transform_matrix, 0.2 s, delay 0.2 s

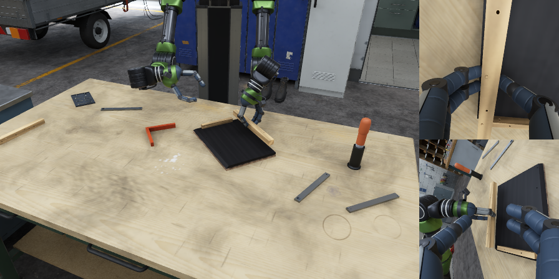R 677 -55 226, 25 87 -43, 43 -49 -75, 47, tips 0 -32 146, 12 31 146, -12 31 147. L 632 159 72, 1 3 -100, 48 -88 -2, 17, tips 0 18 145, 12 -16 146, -12 -16 146. Base. Camera 1880 69 764, -85 -5 -53, -6 100 0
right matrix: 0.867 0.432 0.249 0.677 -0.004 -0.494 0.870 -0.055 0.499 -0.755 -0.426 0.226; gripper: 0.047; thumb: 0.000 -0.032 0.146; index: 0.012 0.031 0.146; middle: -0.012 0.031 0.147
left matrix: 0.876 0.481 0.010 0.632 0.481 -0.876 0.028 0.159 0.022 -0.020 -1.000 0.072; gripper: 0.017; thumb: 0.000 0.018 0.145; index: 0.012 -0.016 0.146; middle: -0.012 -0.016 0.146
base: 0.000 0.000 0.000

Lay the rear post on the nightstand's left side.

right matrix: 0.867 0.432 0.248 0.677 -0.004 -0.492 0.870 -0.055 0.499 -0.755 -0.425 0.226; thumb: 0.000 -0.033 0.146; middle: -0.012 0.032 0.147
left matrix: 0.876 0.482 0.018 0.629 0.481 -0.876 0.030 0.161 0.030 -0.017 -0.999 0.049; gripper: 0.002; thumb: 0.000 0.005 0.141; index: 0.012 -0.004 0.141; middle: -0.012 -0.003 0.142
base: 0.000 0.000 0.001
